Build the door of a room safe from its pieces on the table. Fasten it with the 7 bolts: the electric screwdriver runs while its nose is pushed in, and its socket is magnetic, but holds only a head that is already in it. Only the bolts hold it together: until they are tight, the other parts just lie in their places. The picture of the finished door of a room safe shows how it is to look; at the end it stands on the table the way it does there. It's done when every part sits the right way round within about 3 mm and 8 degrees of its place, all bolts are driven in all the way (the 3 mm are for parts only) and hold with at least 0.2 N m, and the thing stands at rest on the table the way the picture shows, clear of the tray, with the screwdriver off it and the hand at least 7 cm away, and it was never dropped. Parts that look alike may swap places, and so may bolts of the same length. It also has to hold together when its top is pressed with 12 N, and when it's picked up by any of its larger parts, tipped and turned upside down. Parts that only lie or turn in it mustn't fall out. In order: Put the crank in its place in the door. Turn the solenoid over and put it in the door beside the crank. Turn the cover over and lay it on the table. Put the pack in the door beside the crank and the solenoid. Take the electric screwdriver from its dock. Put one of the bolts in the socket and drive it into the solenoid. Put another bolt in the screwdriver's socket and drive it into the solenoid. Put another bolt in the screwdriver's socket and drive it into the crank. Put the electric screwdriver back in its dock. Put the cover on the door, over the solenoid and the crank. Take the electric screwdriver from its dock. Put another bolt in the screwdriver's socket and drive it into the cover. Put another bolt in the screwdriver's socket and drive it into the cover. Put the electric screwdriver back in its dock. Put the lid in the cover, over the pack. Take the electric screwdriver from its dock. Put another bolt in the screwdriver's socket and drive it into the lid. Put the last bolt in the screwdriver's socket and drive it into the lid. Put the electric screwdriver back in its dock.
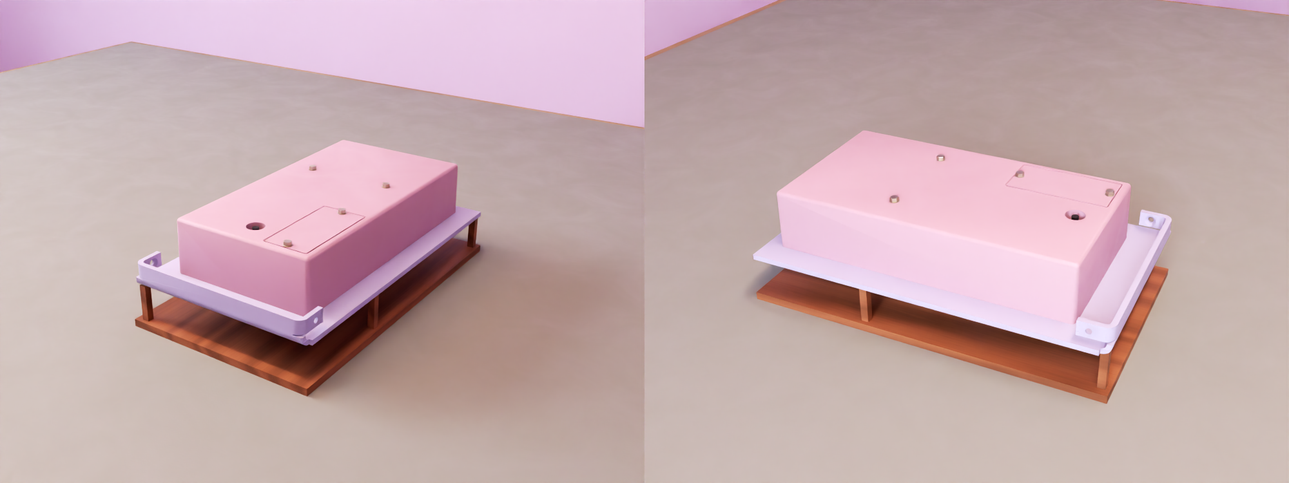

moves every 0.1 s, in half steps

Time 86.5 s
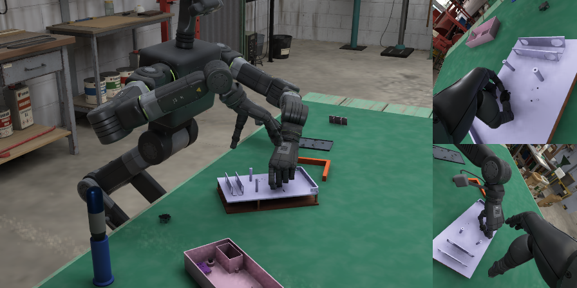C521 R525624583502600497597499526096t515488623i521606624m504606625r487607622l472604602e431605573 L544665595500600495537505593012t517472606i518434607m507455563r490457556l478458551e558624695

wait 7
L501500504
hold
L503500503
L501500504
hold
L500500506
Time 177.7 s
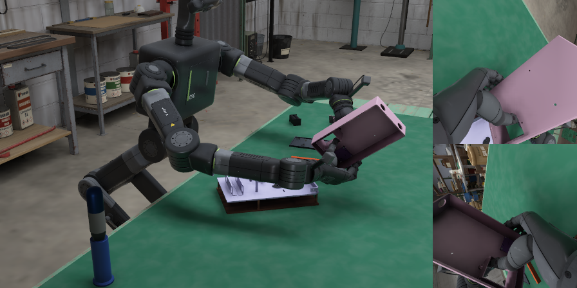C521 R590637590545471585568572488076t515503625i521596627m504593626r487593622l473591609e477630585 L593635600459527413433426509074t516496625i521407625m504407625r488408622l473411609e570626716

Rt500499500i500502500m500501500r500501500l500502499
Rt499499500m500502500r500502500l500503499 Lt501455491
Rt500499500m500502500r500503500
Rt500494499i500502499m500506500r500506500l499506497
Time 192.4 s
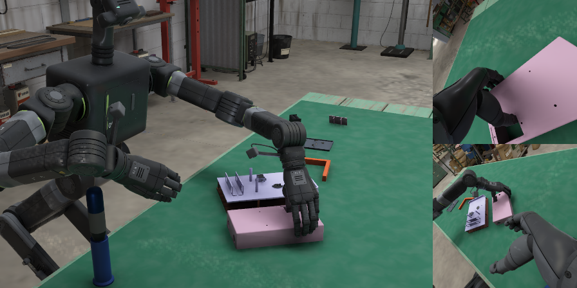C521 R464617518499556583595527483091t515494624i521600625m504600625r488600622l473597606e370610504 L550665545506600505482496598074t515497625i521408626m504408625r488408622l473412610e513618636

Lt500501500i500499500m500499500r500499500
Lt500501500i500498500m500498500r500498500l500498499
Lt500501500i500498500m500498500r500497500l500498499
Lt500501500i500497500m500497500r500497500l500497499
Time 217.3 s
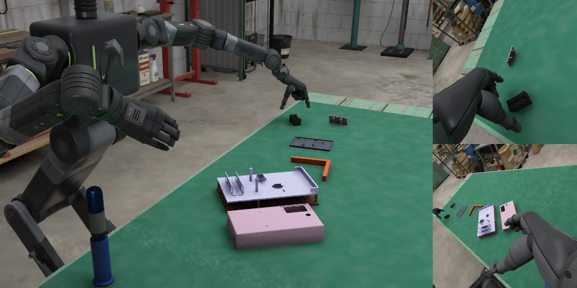C521 R464587518499556583595528483091t515494624i521600625m504600625r488600622l473597606e377592509 L581656765503600502402504479067t515510624i515399625m506457574r490460566l479461560e485580750

L499504499t500493501i500509500
L499504499t500492500i500506500
L499504499500502500500t500489500i500508500
L499504499t500489500i500511500
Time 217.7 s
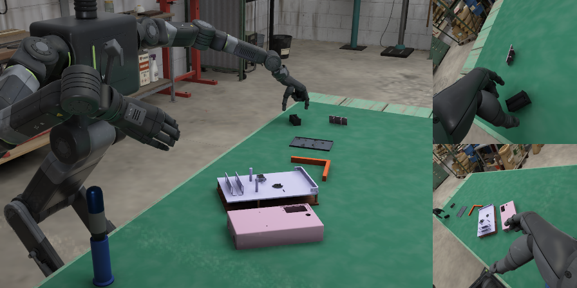C521 R464587518499556583595528483091t515494624i521600625m504600625r488600622l473597606e377592509 L581657765503600502402504480052t515500624i515408626m506457574r490460566l479461560e485581750

L499504499t500488500
L499504499t500489500i500510500
L499504499t500493500i500505500m500500499l500500499
L499506499t501479497i502520497m500500497r500500498l500500498
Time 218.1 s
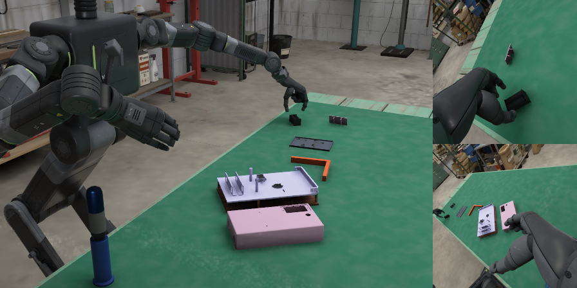C521 R464587518499556583595528483091t515494624i521600625m504600625r488600622l473597606e377592509 L581659765503600502402504480033t515487625i515421626m506457574r490460566l479461560e485582749

L499506499t503464490i504535489r500500497l501500497
L499506499t504459486i505538486m500500497r500500497
L500510497499502499500t499514502i499485503m500500502r500500502l500500502
L500518497r500500502l500500502
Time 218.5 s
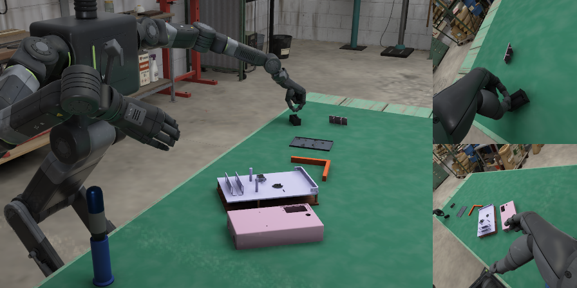C521 R464587518499556583595528483091t515494624i521600625m504600625r488600622l473597606e377592509 L581661765503600502402504481000t517459619i518447620m506457571r490460564l479461557e485583749

L501526499r500500502
L499530499r500500501l500500501
L499532499
L499526499
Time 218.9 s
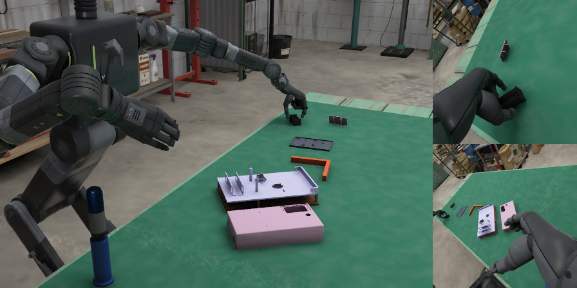C521 R464587518499556583595528483091t515494624i521600625m504600625r488600622l473597606e377592509 L581667764504600501402504481029t515484624i515423626m506457574r490460566l478461560e486588747

hold
L499502499
hold
hold
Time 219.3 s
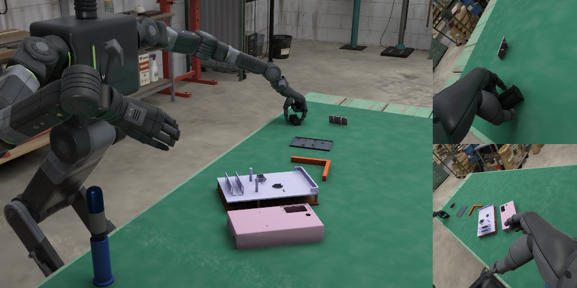C521 R464587518499556583595528483091t515494624i521600625m504600625r488600622l473597606e377592509 L581669764504600501402504481030t515484624i515423626m506457574r490460566l478461560e486590746

hold
Lt500499500i500501500
Lt500493500i500506500
Lt500488500i500512500
Lt500488500i500513500
Lt500490500i500512500
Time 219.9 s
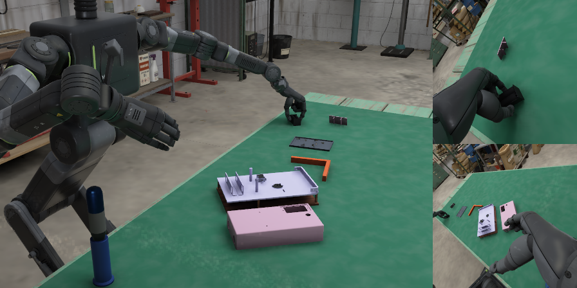C521 R464587518499556583595528483091t515494624i521600625m504600625r488600622l473597606e377592509 L581669764504600501402504481018t515476624i515430626m506457574r490460566l478461560e486590746

Lt500501500i500503499
Lt501496498i501508497m500500499r500500499l501500499
Lt501489497i502513496m500500497r500500497l501500497
Lt502485496i502513496
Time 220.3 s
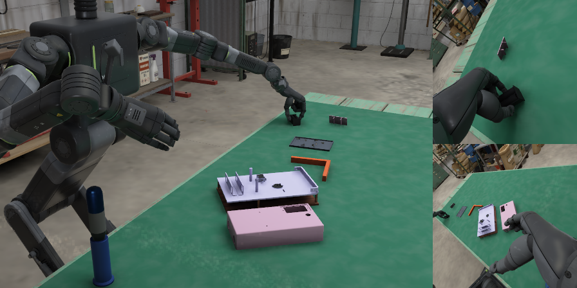C521 R464587518499556583595528483091t515494624i521600625m504600625r488600622l473597606e377592509 L581669764504600501402504481016t515476624i515434625m506457573r490460565l479461559e486590746

Lt501484496i502513496m500500497r500500497l501500497
Lm500500497r500500497l501500497
Li502514496m500500497
Lm500500497r500500497l500500498
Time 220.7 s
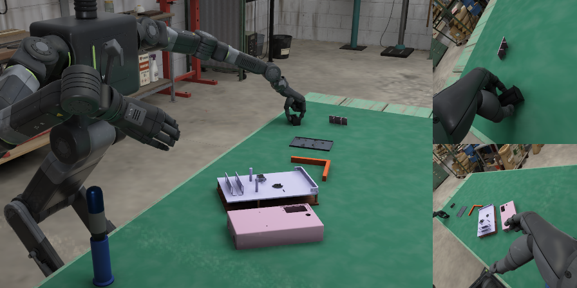C521 R464587518499556583595528483091t515494624i521600625m504600625r488600622l473597606e377592509 L581669764504600501402504481015t515475624i515434625m506457569r490460561l479461555e486590746

Lm500500497r500500497l500500498
Lm500500497l500500498
Lm500500497r500499498l500499498
Lm500500497r500499498
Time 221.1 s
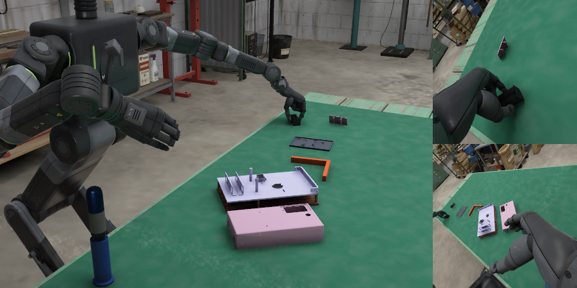C521 R464587518499556583595528483091t515494624i521600625m504600625r488600622l473597606e377592509 L581669764504600501402504481015t515475624i516434625m507457565r490460558l479460552e486590746

Lm500499498l500499499
Lr499499499l500499499
Lm500499499
Lr500499499l500499499
Lr500498499
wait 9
Lt502485497
hold
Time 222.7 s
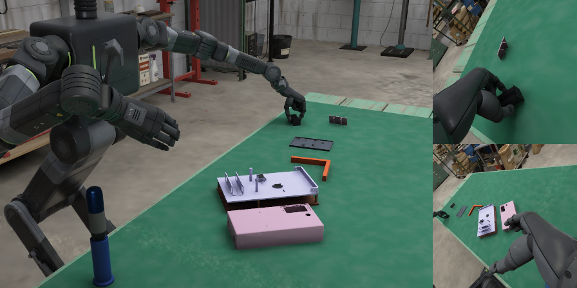C521 R464587518499556583595528483091t515494624i521600625m504600625r488600622l473597606e377592509 L581669764504600501402504481015t515475624i516434625m506455563r490457556l478459551e486590746

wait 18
Lt501485496
hold
hold
hold
hold
hold
hold
hold
hold
hold
hold
hold
hold
hold
Rm500499500
Rt500499500i499502500m500485498r500493500l500502499
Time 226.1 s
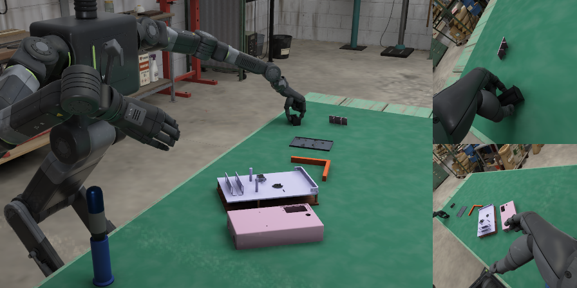C521 R464587518499556583595528483091t515494624i521600625m504600625r488600622l473597606e377592509 L581669764504600501402504481015t515475624i516434625m506455563r490457556l478459551e486590746

Rt500497500i496504500m501463486r500468494l501483504
Rt500495499i495505499m502450464r501447472l505453493 Li501514496
Ri496503499m502462456r502450449l506443468
Rt500497499i498502499m502481469r502472455l504462450
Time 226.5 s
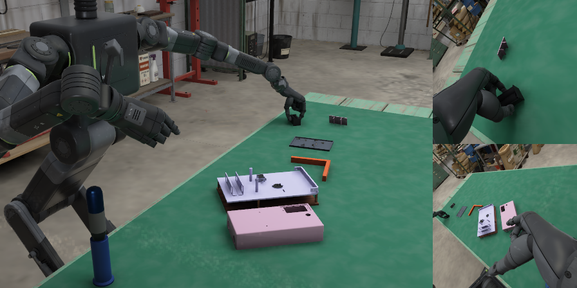C521 R464587518499556583595528483072t515489623i516605624m506546585r489542584l479541590e377592509 L581669764504600501402504481015t515475624i515434625m507455563r490457556l478459551e486590746

Rm501495487r501493472
Rm500498493l500501485
Rr500501496l501500497
Rr500500498l501500498
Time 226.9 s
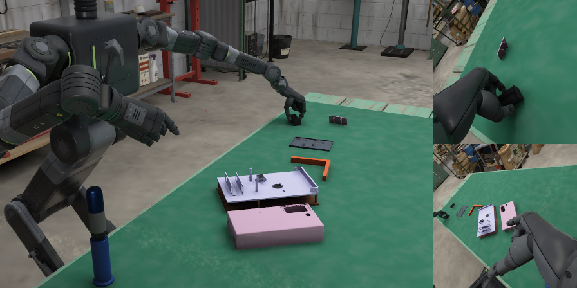C521 R464587518499556583595528483071t515488623i516604624m506544576r490540567l479538563e377592509 L581669764504600501402504481015t515475624i515434625m507455563r490457556l478459551e486590746

hold
R501498499t500508502i499497501l500501497 L500496500
R506490500500500497500t500513501i499492501 L500484500
R513478505502498496500t500515501i500488501 L502470496
R531462512504498490500t500510500i500489500 L503446486493498501500
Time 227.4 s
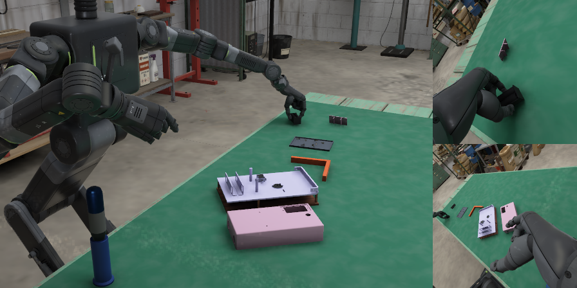C521 R466585519499556583595526483055t515500624i515596626m506543575r490540566l479539560e379592508 L581666764504600501402504481015t515475624i515434625m507455563r490457556l478459551e486588747

R552450520507496487500t500511501i500489501m500500498r500501499l500500499 L504432469483494502500
R574440526509496483500t501528498i501473499m500500497r500500497l500500498 L504428444472490505500
R588440529509496480500t500499500i500500499m501500500r500501500l501500500 L503440419466490508500
R600450532510496476500t500493499i500507499m500500501r500500501l501500501 L502456401464490509500t500486496
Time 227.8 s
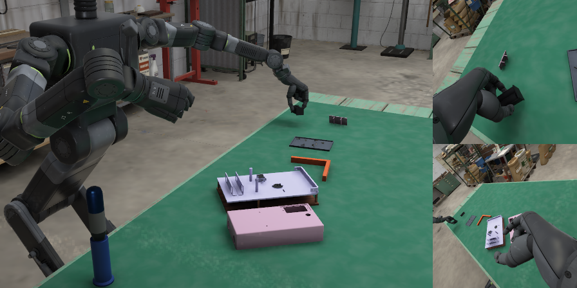C521 R479574523502551586598517487024t515520624i515575626m506543573r490540564l479539558e393592509 L582654754501599486403498476015t515475624i515434625m507455563r490457556l478459551e485581750

R605464532509498475500 L498466394463490511500
R605486532509500475500 L495478391463490511500
R604504533509502475500t500498500 L495482385463490511500t501485496e507502493
R601528536508504476500 L497486387464490512500
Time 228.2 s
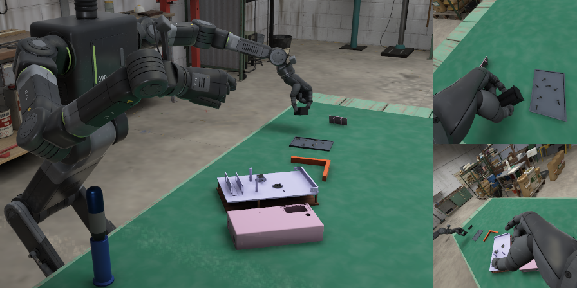C521 R500570530509545589599501489047t515505624i515589625m506543574r490540566l479539560e410593514 L581650732497592462406485471015t514475624i515434625m507455563r490457556l478459551e486580749

R598544539505506476500 L498486391464490512500
R591562540503508477500 L495490391463492513500
R580568537503508480500 L492492391464492515500
R566580537502510482500 L488492389466494516500
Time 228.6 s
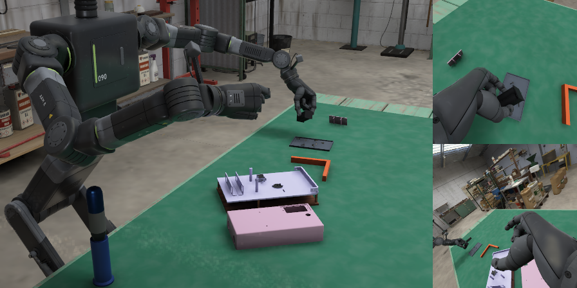C521 R519581538518540590598487486047t515504624i515589625m506543574r490540566l479539560e420601523 L581648710492580440410469471015t514475624i515434625m507455563r490457556l478459551e488584746

R556588538499510484500 L487492388466494516500
R546598539497512486500 L488490387466494516500
R539604540496510487500 L490488385467494518500
R529608539493510490500e496558540 L487488388467494518500
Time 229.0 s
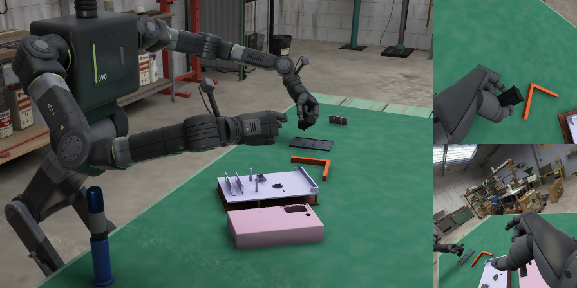C521 R529599546528539588595477480047t515504624i515589625m506543574r490540566l479539560e423612531 L579647687486563424415453476015t514475624i515434625m507455563r490457556l478459551e491591742

R522608540493510493500 L484486385467496520500e520530469
R516604537493510493500 L483486386467496520500
R515594536494508494500 L484482385468498522500
R513574531494506497500 L480486386470498523500t502485497
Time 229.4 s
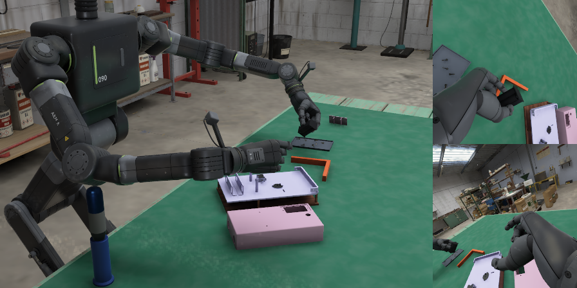C521 R534620554535541584593472475047t515504624i515589625m506543574r490540566l479539560e422622539 L576644664481542411424437486015t514475624i515434625m507455563r490457556l478459551e495597735

R512550530 L478484388470500523500
R511528529 L474484389470502523500
R508514526 L474484389471502525500t502485496
R504504516 L470480390473502526500
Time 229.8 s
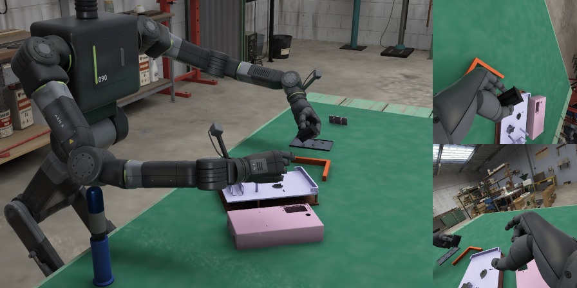C521 R537628559536542583592471474047t515504624i515589625m506543574r490540566l479539560e423625544 L571641642475520405435424501015t514475624i515434625m507455563r490457556l478459551e498605725

L466476392473504526500
L461474390473506526500t502486496e512524447
L459474390475506526500
R497498500 L454476389478506526500
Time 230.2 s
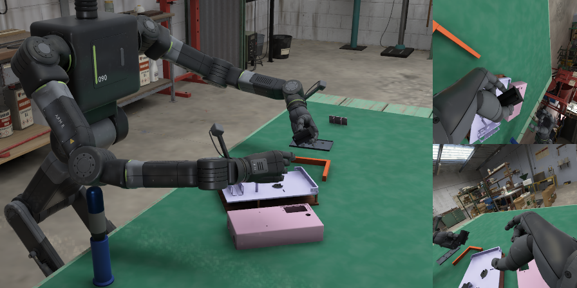C521 R537628560536543583592471474047t515504624i515589625m506543574r490540566l479539560e424625544 L565636620471498404450415517015t515475624i515434625m507455563r490457556l478459551e501610715

L449478386478508526500
L449484386480510528500
L449490386480510528500
L447500390482510525500
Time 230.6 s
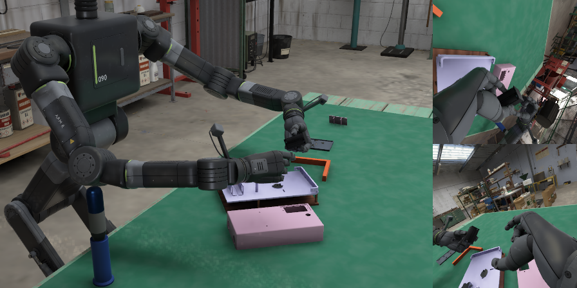C521 R537628560536543583592471474047t515504624i515589625m506543574r490540566l479539560e424625544 L555632598467478408469411532015t515475624i515434625m507455563r490457556l478459551e502616701

L444514396484510524500
L450528413487510521500
L458536430490508518500
L469526450494506511500e493510449
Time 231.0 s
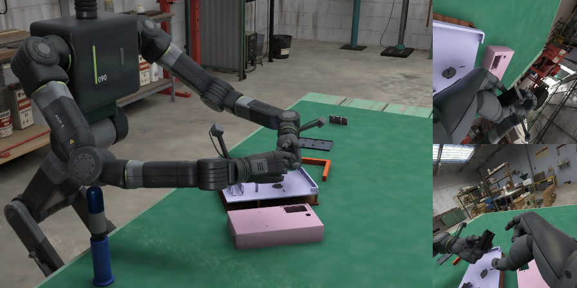C521 R537628560536543583592471474047t515504624i515589625m506543574r490540566l479539560e423625544 L546636580465465413484411542015t515475624i515434625m507455563r490457556l478459551e500622685

L478508463497504506500
L486494471
L488490476
L493492487
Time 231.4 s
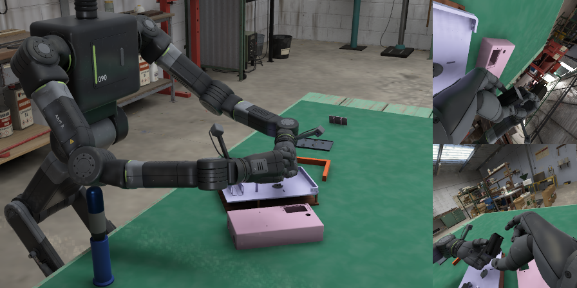C521 R537628560536543583592471474047t515504624i515589625m506543574r490540566l479539560e423625544 L542637573465463414487411544015t515475624i515434625m507455563r490457556l478459551e500622680

Lt501486496
hold
hold
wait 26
Lt500486497
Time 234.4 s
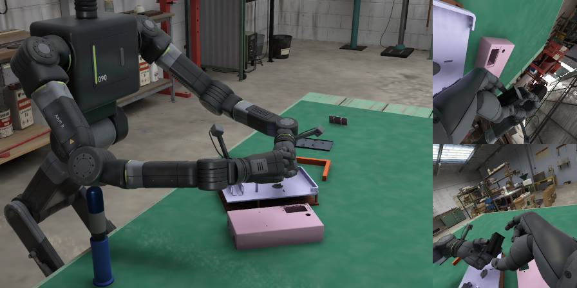C521 R537628560536543583592471474047t515504624i515589625m506543574r490540566l479539560e423625544 L542637573465463414487411544015t515475624i515434625m507455563r490457556l478459551e500622680

hold
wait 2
Lt502485496
hold
hold
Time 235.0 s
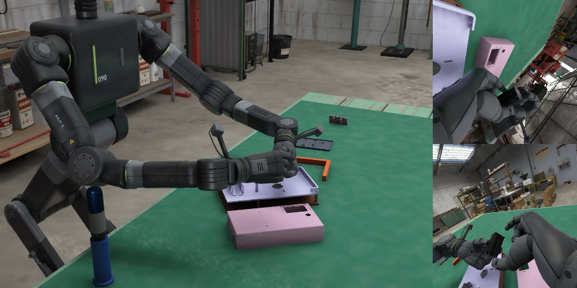C521 R537628560536543583592471474047t515504624i515589625m506543574r490540566l479539560e423625544 L542637573465463414487411544015t514474624i515434625m507455563r490457556l478459551e500622680

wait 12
Lt502486497
hold
hold
Lt502485496
hold
hold
